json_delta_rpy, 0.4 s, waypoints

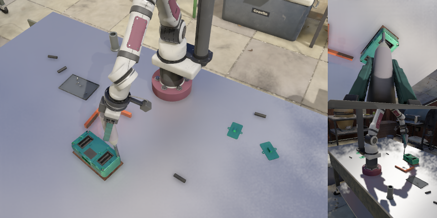R 418 18 192, 15 -25 -96, 91 41 3, 37. Camera 783 442 936, -54 -34 -77, -52 86 -1

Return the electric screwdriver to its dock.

{"arm": {"position": {"x": 0.7, "y": 2.0, "z": 4.1}, "rotation": {"roll": -1.4, "pitch": 0.1, "yaw": -0.3}, "grip": 0.34}}
